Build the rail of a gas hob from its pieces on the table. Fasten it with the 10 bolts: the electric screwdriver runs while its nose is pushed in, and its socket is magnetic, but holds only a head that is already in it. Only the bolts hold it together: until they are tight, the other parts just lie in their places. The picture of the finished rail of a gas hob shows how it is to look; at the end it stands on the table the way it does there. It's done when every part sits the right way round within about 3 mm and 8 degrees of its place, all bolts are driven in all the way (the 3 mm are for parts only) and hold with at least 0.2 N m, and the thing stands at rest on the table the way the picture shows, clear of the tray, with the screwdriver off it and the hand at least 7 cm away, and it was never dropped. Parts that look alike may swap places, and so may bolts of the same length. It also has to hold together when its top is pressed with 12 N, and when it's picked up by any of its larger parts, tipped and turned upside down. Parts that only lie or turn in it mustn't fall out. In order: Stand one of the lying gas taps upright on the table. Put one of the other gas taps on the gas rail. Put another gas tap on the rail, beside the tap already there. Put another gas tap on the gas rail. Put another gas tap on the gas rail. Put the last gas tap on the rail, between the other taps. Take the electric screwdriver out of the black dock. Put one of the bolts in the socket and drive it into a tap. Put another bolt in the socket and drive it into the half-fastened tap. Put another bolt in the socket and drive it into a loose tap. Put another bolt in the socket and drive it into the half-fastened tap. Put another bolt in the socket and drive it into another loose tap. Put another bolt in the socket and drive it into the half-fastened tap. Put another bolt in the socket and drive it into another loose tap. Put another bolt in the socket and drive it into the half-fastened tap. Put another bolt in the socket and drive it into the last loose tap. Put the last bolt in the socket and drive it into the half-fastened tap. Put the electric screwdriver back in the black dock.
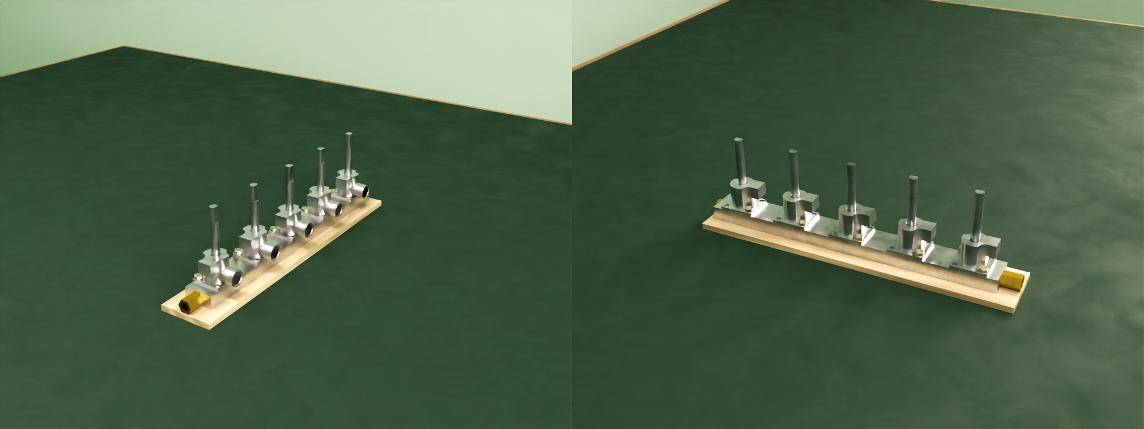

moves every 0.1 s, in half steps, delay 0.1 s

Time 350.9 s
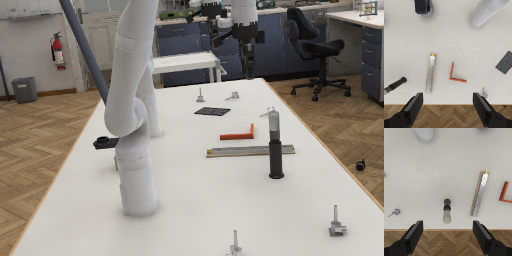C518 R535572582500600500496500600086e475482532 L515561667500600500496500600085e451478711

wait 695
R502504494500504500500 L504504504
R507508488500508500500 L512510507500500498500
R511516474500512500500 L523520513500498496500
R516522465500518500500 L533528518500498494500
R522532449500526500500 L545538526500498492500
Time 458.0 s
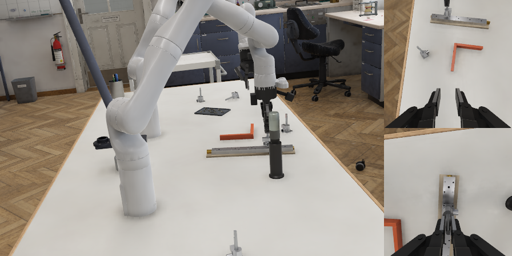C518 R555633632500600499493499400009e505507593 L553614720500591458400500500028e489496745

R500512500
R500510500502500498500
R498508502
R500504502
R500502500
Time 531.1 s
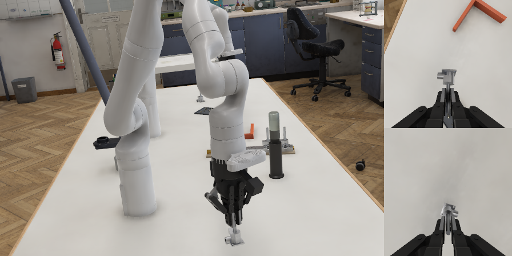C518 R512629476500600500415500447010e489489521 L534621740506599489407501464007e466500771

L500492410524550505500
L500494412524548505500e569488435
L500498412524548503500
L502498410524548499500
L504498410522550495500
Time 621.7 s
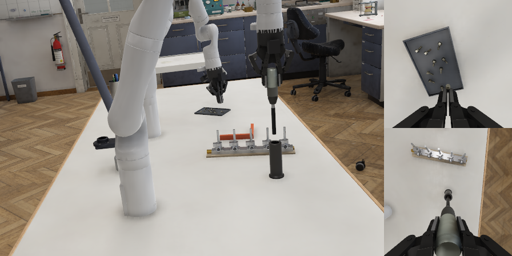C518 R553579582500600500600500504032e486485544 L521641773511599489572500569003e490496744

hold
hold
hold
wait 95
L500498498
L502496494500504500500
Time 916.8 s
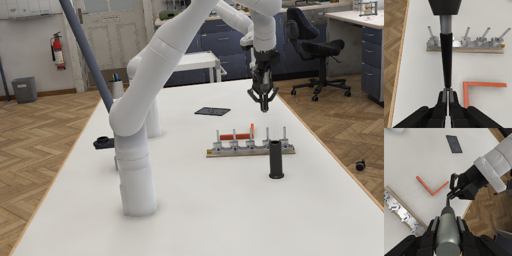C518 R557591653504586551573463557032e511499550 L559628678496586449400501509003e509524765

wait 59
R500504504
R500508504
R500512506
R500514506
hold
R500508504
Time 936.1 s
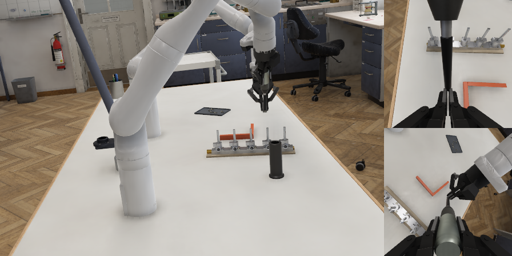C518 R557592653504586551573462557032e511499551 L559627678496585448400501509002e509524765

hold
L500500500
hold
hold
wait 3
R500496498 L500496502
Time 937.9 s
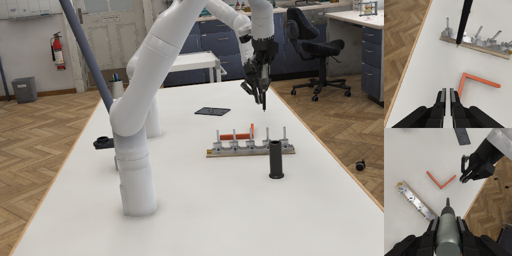C518 R555584644502595532575477562032e506496558 L556622692514589456405500470008e489504761

R489490473466500502500 L482508545510440504500
R489500475470498503500 L480510547510440504500
R491512480474498503500 L478508543508440506500
R491526484480498501500 L478508545508440506500
R493534488484498499500 L480508543508442508500
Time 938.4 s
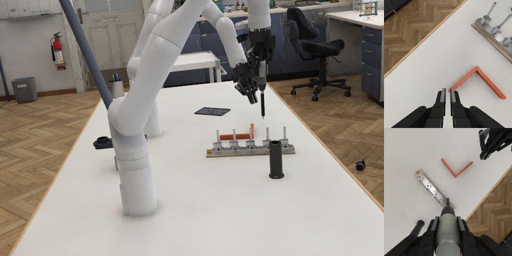C518 R552584638500600506574496567032e507499569 L551625704528593475435499424008e480490742

R494544490490498500500 L480506543508444508500
R498550496 L480504545506444508500
R502548498498500500500 L476504543506446508500
R502542496 L478508541504446510500
R500532496 L478508539504444510500
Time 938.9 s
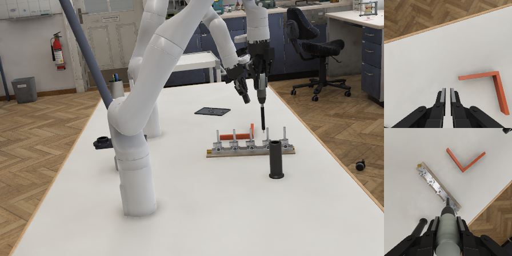C518 R552596636500600500574500567032e509501572 L545627715529596494482500402008e477485725

R500522498 L476510541501442512500
R498516500 L476508543501442512500
R498510502 L478510545499440512500
L478510545498440510500
L478512545498440510500
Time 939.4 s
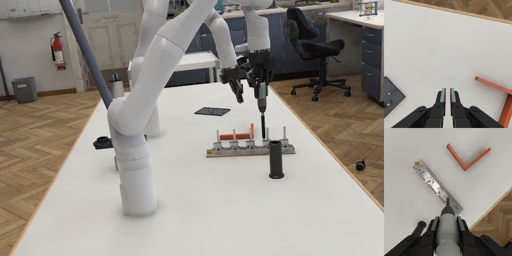C518 R552601636500600500574500567032e510502572 L539629727518598506535499406008e480486717

L478512545496440510500
L478512543496440510500
L478512543494440510500
L478510543492442508500
L474510547492440506500
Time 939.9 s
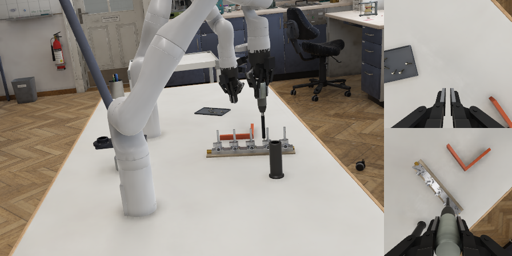C518 R551601636500600500574500568032e510502572 L533632738506600507580500439008e486488717

L476508543492440504500
L476508541490440504500
L478510543490442504500
L480508543490442502500
L480508543488440501500e506508540
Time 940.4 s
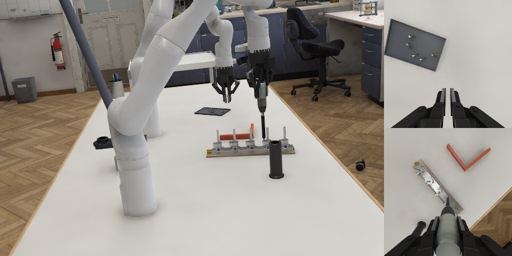C518 R552601636500600500574500568032e510502572 L527634750500600500599500490008e489490723

L476510545488440499500
L476512545490440498500
L476508545490440498500
L478508543490440496500
L480508545490440494500
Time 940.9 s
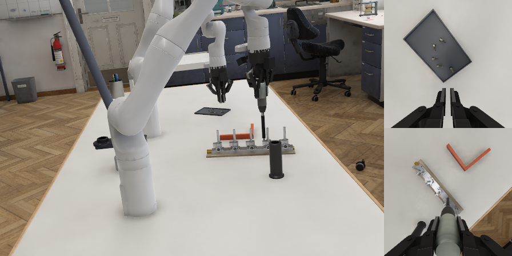C518 R551601636500600500574500568032e510502572 L521637762504600491590500545008e489492734

L480510543492440494500
L480510545492440492500
L480510543492442492500
L480508545494442492500
L482508539496446492500
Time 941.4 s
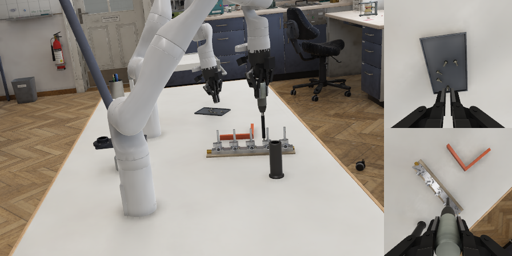C518 R551601636500600500574500568032e510502572 L516639773516598490553500585008e486494744

L484508535496452492500
L487504529498460492500
L489504522500470494500
L493502516500482496500
L496502510500490498500
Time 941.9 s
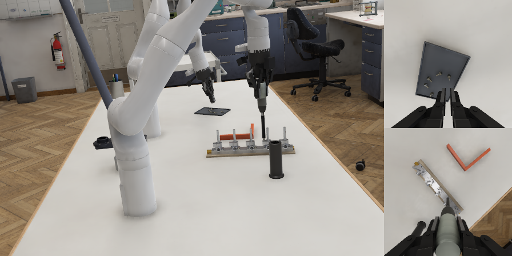C518 R551601636500600500574500568032e510502572 L512641781525597496518499598008e483494749

hold
hold
L500500500500500500500
hold
hold
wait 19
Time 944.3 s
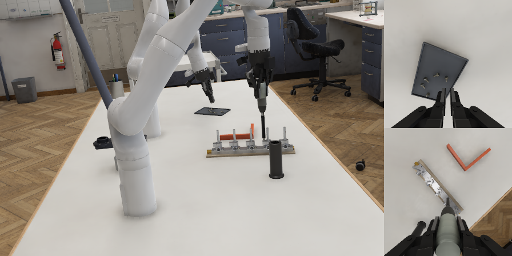C518 R551601636500600500574500568032e510502572 L511641782526597496515500599008e483494749

hold
hold
hold
hold
hold
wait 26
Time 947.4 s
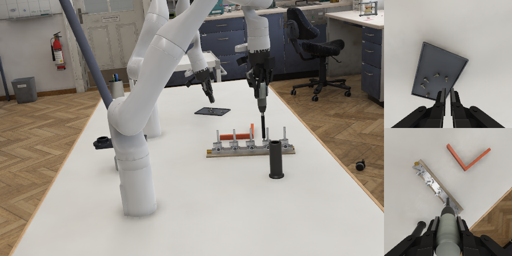C518 R551601636500600500574500568032e510502572 L511641782526597496515500599008e483494749

hold
hold
hold
hold
hold
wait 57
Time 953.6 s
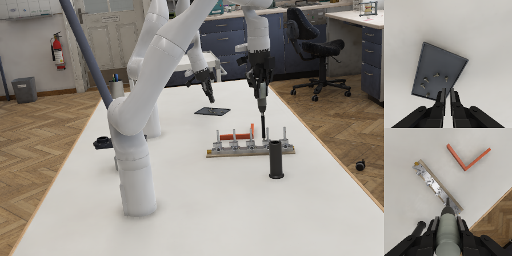C518 R551601636500600500574500568032e510502572 L511641782526597496515500599008e483494749

hold
R500504500 L502504498
R502510500 L506510498
R502514500 L506522496500498500500
R500512500 L506532496500496500500
R500508500 L504536494
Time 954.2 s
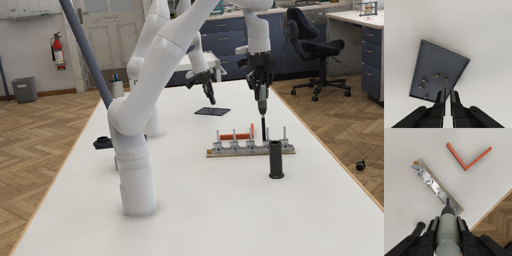C518 R552604636500600500574500568032e511502572 L512645781526597497514500599008e485497752

R500506500 L502528496
R500504500 L500518498
R500502500 L500510500500498500492
R500502500
L500502500
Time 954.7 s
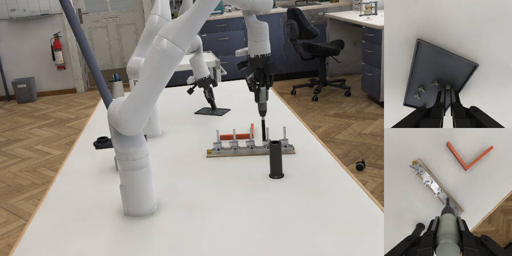C518 R552605636500600500574500568032e511503572 L513650781526597497513500599007e486499756

R500502500
R500502500
R500502500
R500502500
hold
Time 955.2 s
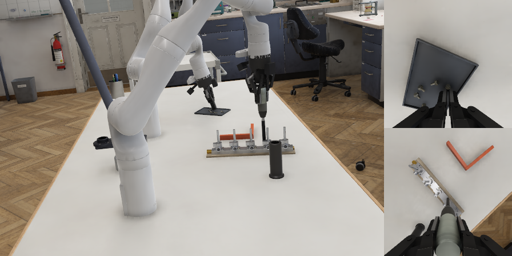C518 R552606636500600500574500568032e511503573 L513650781526597497513500599003e486499756

hold
L500496498
L500486498
L502470500
L500458502
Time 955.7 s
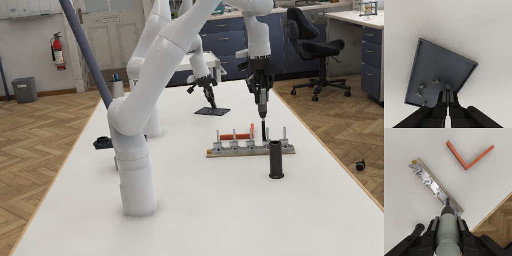C518 R552606636500600500574500568032e511503573 L513647781526597497513500599003e485497753

L500458500
L500470500
L502484500
hold
hold
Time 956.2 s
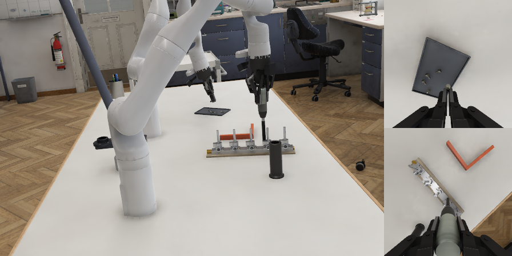C518 R552606636500600500574500568032e511503573 L513640781526597497513500599003e483494747

hold
hold
Le508502494
hold
hold
hold
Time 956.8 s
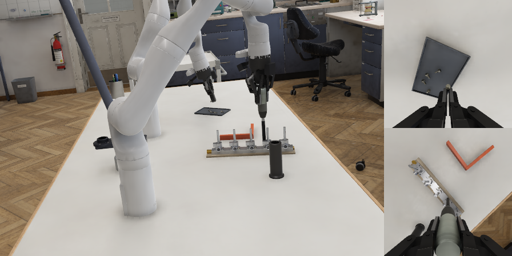C518 R552606636500600500574500568032e511503573 L513640781526597497513500599003e485494746

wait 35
R500500500
R500504500
R500508500
R500510500
R500508500
R500510500
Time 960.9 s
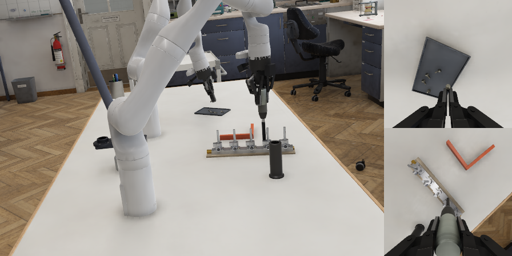C518 R552607636500600499574500568032e512503573 L513640781526597497513500599003e485494746

R500512500
hold
R500512500
hold
R500512498
